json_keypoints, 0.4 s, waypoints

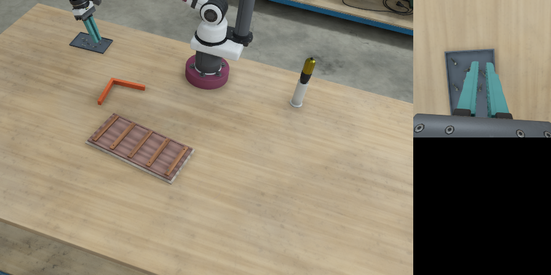R 21 -460 809, 3 34 -94, 99 -11 -1, 11. Camera 1196 291 1781, -65 -14 -75, -31 95 9
{"arm": {"points": [16.9, -501.2, 921.4, 5.3, -458.1, 808.9, 36.2, -461.5, 808.7]}}

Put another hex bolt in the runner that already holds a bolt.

{"arm": {"points": [8.3, -483.4, 926.1, 10.9, -453.9, 808.8, 35.3, -473.1, 808.6]}}
